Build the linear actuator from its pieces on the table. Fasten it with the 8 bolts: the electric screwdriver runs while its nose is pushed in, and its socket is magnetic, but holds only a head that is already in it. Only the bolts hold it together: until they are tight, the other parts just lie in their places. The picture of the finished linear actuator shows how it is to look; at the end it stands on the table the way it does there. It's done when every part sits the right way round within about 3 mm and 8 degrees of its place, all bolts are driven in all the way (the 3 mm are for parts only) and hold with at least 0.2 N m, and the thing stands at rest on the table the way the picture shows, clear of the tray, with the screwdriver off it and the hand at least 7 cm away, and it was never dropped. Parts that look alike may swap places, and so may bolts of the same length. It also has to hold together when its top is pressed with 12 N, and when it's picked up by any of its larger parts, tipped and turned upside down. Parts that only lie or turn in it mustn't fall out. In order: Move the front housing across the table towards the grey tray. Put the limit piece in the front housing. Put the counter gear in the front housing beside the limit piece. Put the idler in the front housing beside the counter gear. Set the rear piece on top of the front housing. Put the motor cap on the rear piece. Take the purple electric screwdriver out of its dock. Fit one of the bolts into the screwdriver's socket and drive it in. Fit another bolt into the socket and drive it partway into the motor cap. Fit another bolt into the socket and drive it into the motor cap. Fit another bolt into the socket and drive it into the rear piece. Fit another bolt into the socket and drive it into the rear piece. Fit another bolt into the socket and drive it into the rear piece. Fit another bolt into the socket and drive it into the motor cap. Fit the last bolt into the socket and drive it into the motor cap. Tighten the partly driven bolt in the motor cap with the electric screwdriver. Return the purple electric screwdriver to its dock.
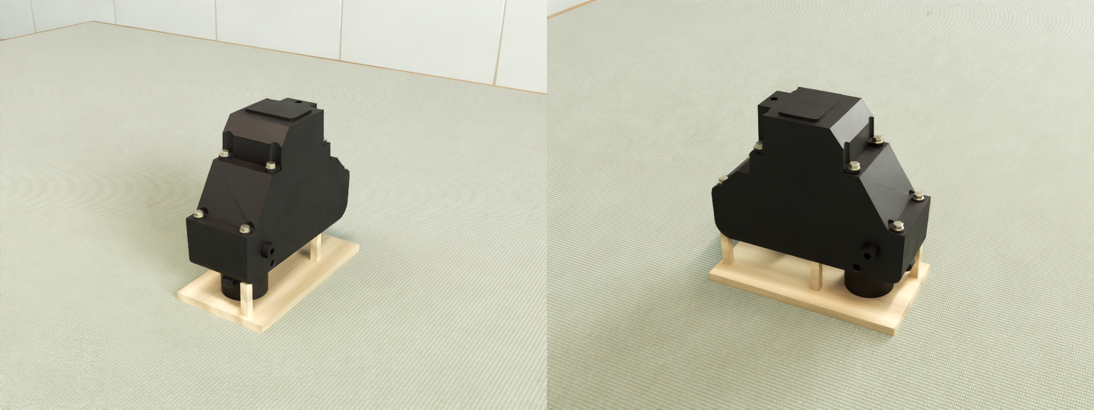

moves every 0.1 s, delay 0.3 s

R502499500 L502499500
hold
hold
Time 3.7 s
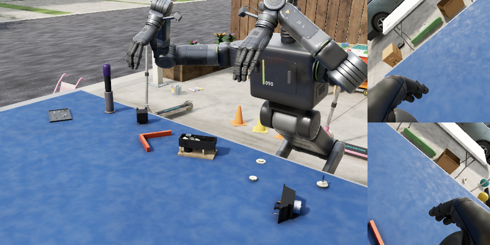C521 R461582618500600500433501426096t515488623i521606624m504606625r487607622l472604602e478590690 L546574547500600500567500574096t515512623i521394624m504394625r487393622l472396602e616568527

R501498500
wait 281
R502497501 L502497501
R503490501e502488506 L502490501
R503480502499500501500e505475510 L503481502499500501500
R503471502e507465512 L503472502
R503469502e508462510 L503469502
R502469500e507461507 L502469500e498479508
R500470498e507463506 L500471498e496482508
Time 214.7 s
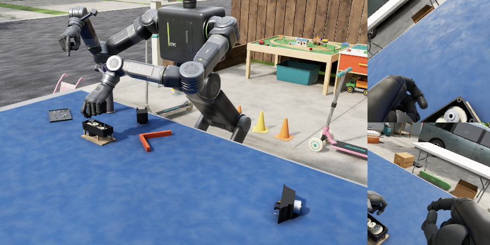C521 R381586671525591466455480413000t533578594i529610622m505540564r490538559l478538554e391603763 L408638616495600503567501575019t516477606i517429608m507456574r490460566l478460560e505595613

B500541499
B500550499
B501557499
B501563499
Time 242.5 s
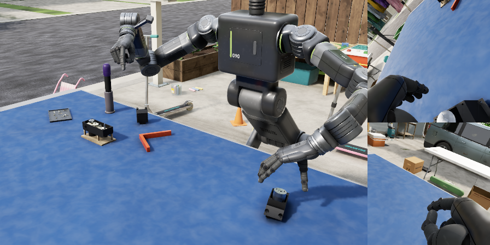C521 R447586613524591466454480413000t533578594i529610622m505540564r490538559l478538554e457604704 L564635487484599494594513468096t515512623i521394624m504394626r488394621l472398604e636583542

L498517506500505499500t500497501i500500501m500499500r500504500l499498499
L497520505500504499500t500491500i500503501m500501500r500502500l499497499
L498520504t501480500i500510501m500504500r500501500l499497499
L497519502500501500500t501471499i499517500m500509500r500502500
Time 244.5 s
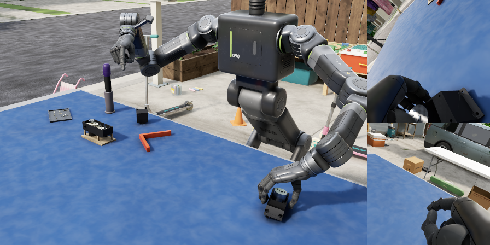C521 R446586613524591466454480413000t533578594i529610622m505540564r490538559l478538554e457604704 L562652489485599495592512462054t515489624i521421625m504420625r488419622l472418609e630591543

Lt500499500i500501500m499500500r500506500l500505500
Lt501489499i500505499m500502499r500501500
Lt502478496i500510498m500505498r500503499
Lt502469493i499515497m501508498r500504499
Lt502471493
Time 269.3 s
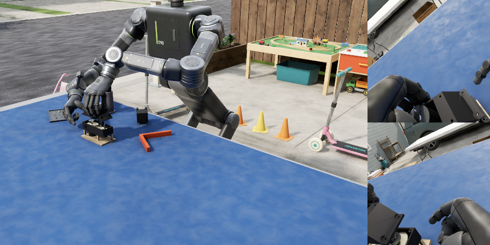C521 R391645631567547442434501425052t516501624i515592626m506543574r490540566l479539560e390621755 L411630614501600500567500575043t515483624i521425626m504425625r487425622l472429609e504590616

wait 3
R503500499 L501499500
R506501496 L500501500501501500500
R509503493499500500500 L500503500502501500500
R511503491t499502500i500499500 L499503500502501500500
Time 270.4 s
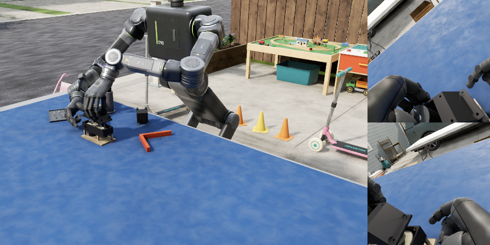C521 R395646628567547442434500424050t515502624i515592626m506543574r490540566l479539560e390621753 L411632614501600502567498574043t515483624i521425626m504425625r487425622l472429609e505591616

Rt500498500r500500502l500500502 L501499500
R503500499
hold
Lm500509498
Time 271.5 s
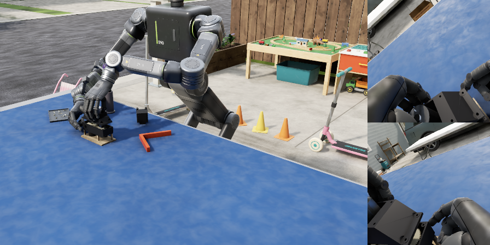C521 R398649625566546441434500425043t515507624i515587626m506543574r490540566l478539560e393623749 L411634614501600502568498574043t515483624i521425626m504425626r487425622l472429609e505592616

Rt500503500i500495500
Rt500503500i500495500
Rt500504500i500495500
Rt500499500i500495500
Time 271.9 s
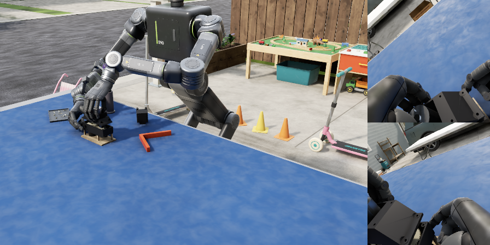C521 R398649625566546441434500425035t515512624i515581626m506543574r490540566l478539560e393623749 L411634614501600502568498574043t515483624i521425626m504425626r487425622l472429609e505592616

Rt500501500i500499500
Rt500506499i500495499m500500499r500500499l500500499
Rt500511499i501491498m500500497r500500497l501500497
Rt500512499i501489498
Rm500500497r500500497l501501497
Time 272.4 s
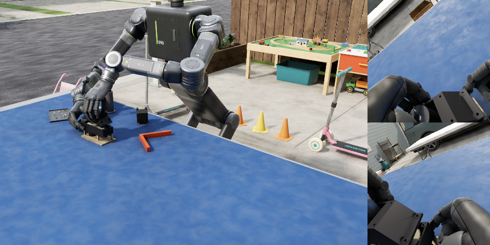C521 R398649625566546441434500425031t515513624i515576626m506543574r490540566l478539560e393623749 L411634614501600502568498574043t515483624i521425626m504425626r487425622l472429609e505592616

Rt501512498i501488498m500500497r500500497l501500497
Rm500500497r500500497l500500498
Rm500500497r500500497l500500498
Rt501512499m500500497r500500497l500500498
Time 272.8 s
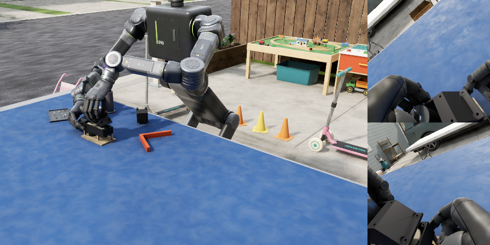C521 R398649625566546441434500425029t515515624i515575625m506543571r490540563l479540556e393623749 L411634614501600502568498574043t515483624i521425626m504425626r487425622l472429609e505592616

Rm500500497l500501498
Rm500500497r500501497l500501498
Rm500500497
Rm500501498l500501499
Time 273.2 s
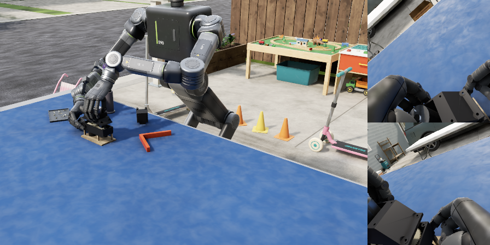C521 R398649625566546441434500425029t515515624i515575625m506544567r490540559l479540554e393623749 L411634614501600502568498574043t515483624i521425626m504425626r487425622l472429609e505592616

Rm500501498r499501499l500501499
Rm500501499
Rr499501499
Rr500502499
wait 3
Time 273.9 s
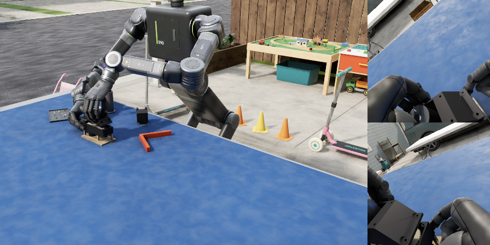C521 R398649625566546441434500425030t515515624i515575625m506545563r490543556l478541551e393623749 L411634614501600502568498574043t515483624i521425626m504425626r487425622l472429609e505592616

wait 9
Lm501510497
hold
hold
Rt500512498
hold
hold
hold
hold
hold
hold
hold
L501498501
L501499501
hold
L501499500
L501499500
L501500500
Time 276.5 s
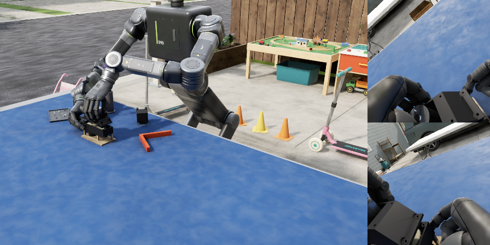C521 R398649625566546441434500425030t515515624i515575625m506545563r490543556l478541551e393623749 L411634614501600502568498574043t515483624i521425626m504425625r487425622l472429609e505592616

L501499500
L501499500i499517496
Lr501505499
L501499500
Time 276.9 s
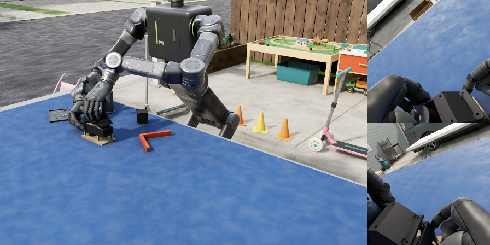C521 R398649625566546441434500425030t515515624i515575625m506545563r490543556l478541551e393623749 L411635614501600502568498574043t515483624i521425626m504425625r487425622l472429609e505592616

L501499501
Lr500504499
L501499502
L500499502
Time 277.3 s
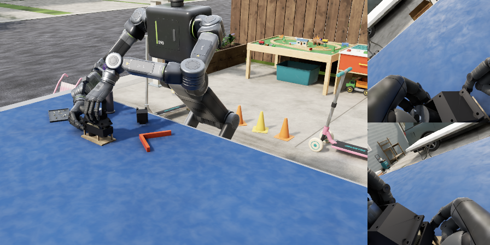C521 R398649625566546441434500425030t515515624i515575625m506545563r490543556l478541551e393623749 L411636614501600502568498574043t515483624i521425626m504425625r488425622l472429609e505593616

hold
L499499501
hold
L500499500
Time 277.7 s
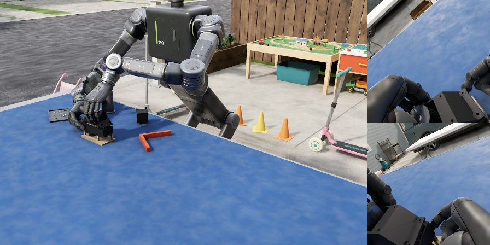C521 R398649625566546441434500425030t515515624i515575625m506545563r490543556l478541551e393623749 L411636614501600502567498574043t515483624i521425626m504425625r488425622l472429609e505593616

Rt501512499
L501498499
L501498499
hold
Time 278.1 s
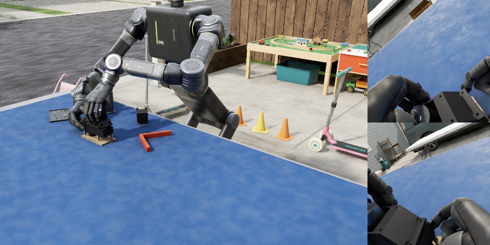C521 R398649625566546441434500425030t515515624i515575625m506545563r490543556l478541551e393623749 L411637614501600502568498574043t515483624i521425626m504425625r488425622l472429609e505593617

L502499500
hold
L501499501
hold
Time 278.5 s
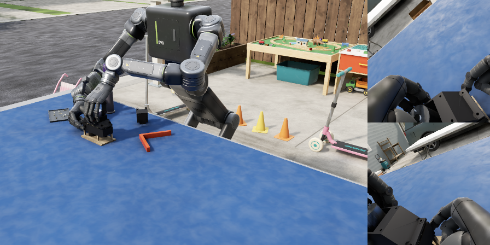C521 R398649625566546441434500425030t515515624i515575625m506545563r490543556l478541551e393623749 L411637614501600502568498574043t515483624i521425626m504425625r488425622l472429609e505593617

L500499501
hold
L501498501
hold
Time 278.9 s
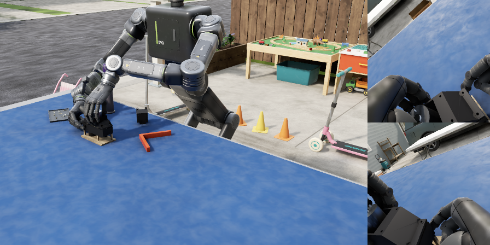C521 R398649625566546441434500425030t515515624i515575625m506545563r490543556l478541551e393623749 L411638614501600502568498574043t515483624i521425626m504425625r488425622l472429609e505594617

hold
Le493560537
hold
hold
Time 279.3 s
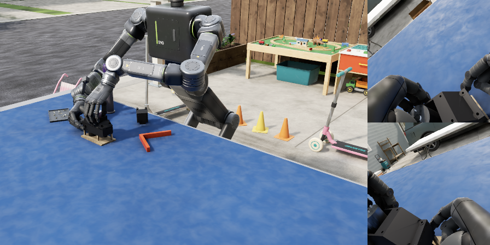C521 R398649625566546441434500425030t515515624i515575625m506545563r490543556l478541551e393623749 L411638614501600502568498574043t515483624i521425626m504425625r488425622l472429609e505594617

L502500500
Rt500512498i501489498 L500499500500500500500t502469491i500519496m500511498l500502500
L501500500
L501500500i499518496
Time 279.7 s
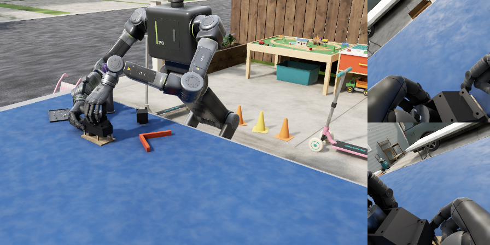C521 R398649625566546441434500425028t515517624i515573625m506545563r490544556l478541551e393623750 L411638614501600502568498574040t515481624i521426625m504426625r488425622l472429609e504609626

Rt501511499i502489499 L502501501t503469491i499518495m500511497l501502500
hold
L502502501r500503500l500503500
Rt501511498i501488497 L502501501m500512497
L501500501r500503500l500501500
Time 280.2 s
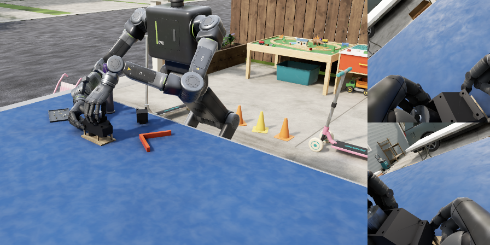C521 R398649625566546441434500425025t515519624i515572625m506545563r490544556l479541551e393623749 L411638614501600502568498574037t515480624i521428625m504427626r488427621l472432609e503609626

hold
Ri501489498 Lr500504499
Lt503468490
L501500501
hold
L501500500
hold
L501499500
hold
Lt502468490
L502499501
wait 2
Rt501513498i502487497 L502503500t502466490i500520495m500512496r501503500l500501500
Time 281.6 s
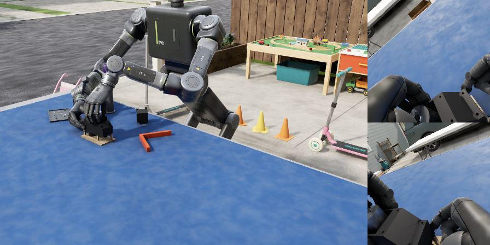C521 R398649625566546441434500425024t515519624i515572625m506545563r490544556l479542551e393623749 L410638614501600502568498573037t515480624i521429625m504428626r487428621l473434609e503609626

Lr501503500
hold
hold
Lr500503499e491532531
hold
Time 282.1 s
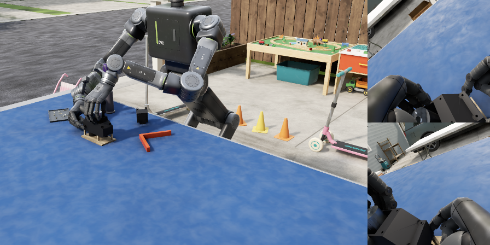C521 R398649625566546441434500425024t515519624i515572625m506545563r490544556l478541551e393623749 L410637614500600502568498573037t516480624i521429625m504428626r487428621l472435609e503609626

Li500518495
hold
hold
hold
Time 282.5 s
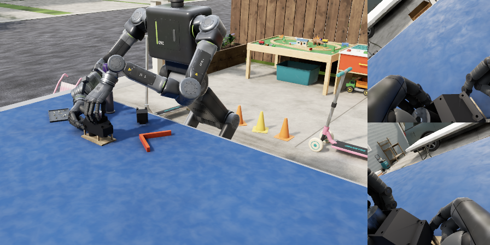C521 R398649626566546441434500425024t515519624i515572625m506545563r490544556l478541551e393623749 L410637614500600502568498573037t516481624i521429625m504428626r487428621l472435609e501616633

hold
hold
hold
Lt503467490
hold
hold
hold
hold
hold
hold
hold
hold
hold
Lr500502500
hold
Lt504466490m501511497
Li499519495r500503500
hold
hold
Lr500504499
Rt501512498
hold
hold
hold
hold
hold
hold
Ri501488498
hold
hold
hold
Rt502512498
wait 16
Rt501512498
hold
hold
hold
hold
hold
hold
Ri502487497
hold
hold
Rt501509499i501490498 L502506501t503473493i499515496m500509498r500503499
Rt500504500i500496500 Lt501489498i500506499m500503499r500501500
Rt500499500i500501500 Lt500501500i500499500m500499500r500499500
Rt500499500i500501500 Lt500501500i500499500r500499500l500498500
Rt500498500i500502500 Lt500501500i500498500m500498500r500498500l500497500
Rt500498500i500502500 Lt500501500i500499500m500498500r500498500l500497500
Rt500495500i500506500m500500501r500499501l500500501 Lt500503500i500496500m500495500r500495500l500494500
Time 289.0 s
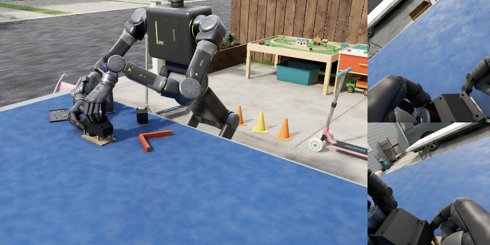C521 R398649625566546441434500425026t515518624i515573625m506545563r490544556l478541551e393623749 L410637614500600502568498574041t517483624i521427626m504427626r487427622l472435609e501616634

Rt500490500i500511500m500499505r500498504l500500503 Lt499508499i500491499m500490499r500489500l500484500
Rt500489500i500513500m500498507r500498506l500499503 Lt499511500i500484499m500486499r500486500l499479499
Rm500499507r500499505l501498506 Lt499508500i500489500m500490499r500490500l500484499
Rm500500506r500499505l500498505 Li500495500m500496500
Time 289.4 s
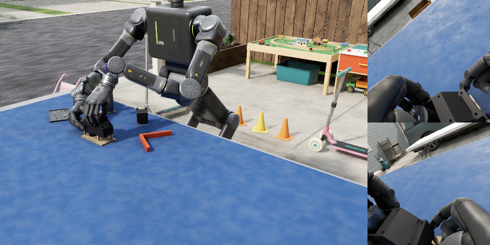C521 R398649625566546441434500425033t515514624i515578625m506545563r490543556l478541552e393623749 L411639614501600502568498574048t517486625i521423626m504422626r487423622l472429610e501617634

Rr500499505l500499504 Li500501500l501499500
Rm500500503 Ll501500500
Rl500500501
hold
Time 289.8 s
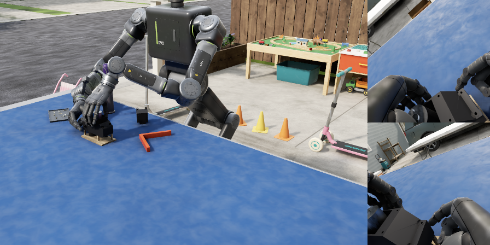C521 R398649625566546441434500425047t515504624i515589625m506543572r490541563l479539558e393623749 L411639614501600502568498574069t515495624i521411625m504411625r487411622l472409609e501617634

hold
hold
hold
Lt500499500
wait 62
R500498501 L501497500
R498497503 L501493500
R494494506e494494505 L501486500
R490491510 L501478501
R486486514500499502500 L504471502501501501500t500499500i500501500m500501500r501501500l500501500
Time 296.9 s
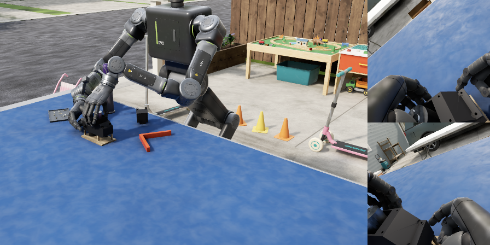C521 R398649625566546441434500425047t515504624i515589625m506543574r490540566l479539559e393623749 L411638614501600502568498574068t515495624i521412625m504411626r487411622l473409609e501617634

R484481520501499504500 L509466505504503503500
R485475524502498506500 L516467508508506505500r500501500
R486470527503498508500 L522474511512508507500
R487466528503497510500 L527483512514510508500
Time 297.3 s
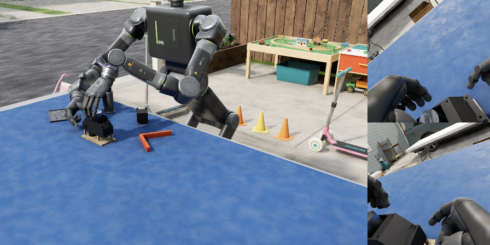C521 R393645630566548442434499425047t515504624i515589625m506543574r490540566l479539559e390621753 L411629615500600503568498573068t515494624i521412625m504412626r488411622l473410609e500614633

R487465529504497511500 L528490511515511508500
R487465529504497511500 L528495511515511508500
R487465529504497511500 L527499512516510508500
R488464529503497511500 L527503513515510508500
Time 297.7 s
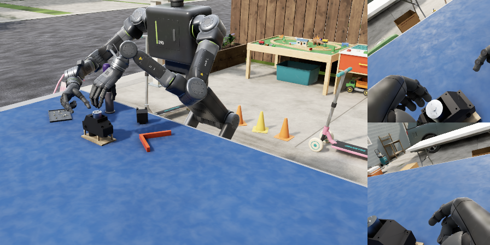C521 R387634641561557445437494423047t515504624i515589625m506543574r490540566l479539559e383614762 L419620619492598520577494564067t516494624i521412625m504412626r487412622l473410609e506615630

R488465529504497511500 L527507512515511509500
R488465529504497511500 L528511512515510509500
R488465527504497511500 L528514512515510509500
R488465527503497511500 L527517512515510508500
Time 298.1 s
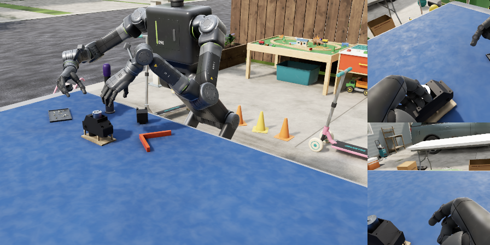C521 R382621653553569451441489420047t515504624i515589625m506543574r490540566l479539559e377605772 L430620625486590541586491550067t516494624i521412625m504412626r487412622l473410609e517620632

R488465526503497510500 L526521512515511508500
R488465527504497510500 L526526513515511508500
R487466528504497511500 L526530512515510509500
R487467529504497511500 L525534513514510508500
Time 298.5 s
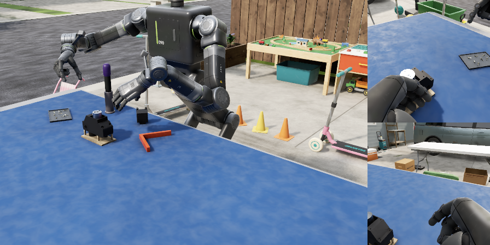C521 R376607664543579456445484418047t515504624i515589625m506543574r490540566l479539559e373594780 L440626631483578561593493536067t516494624i521412625m504412626r487412622l473410609e529627638

R488469527504497510500 L522536516513509507500
R490472523503498509500 L515533520510507505500
R492478519502498507500 L507526522505504503500
R495483514502499505500 L501518521
